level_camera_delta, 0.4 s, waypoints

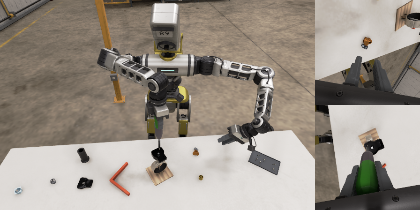R -10 579 548, 0 100 -1, 31 -1 -95, 30. L 317 794 613, -65 75 15, -76 -66 0, 24. Base. Camera 944, -2 65 76, 100 3 0

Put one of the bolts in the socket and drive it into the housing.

R500499500500500500471 L582524485525456469500 B500500500
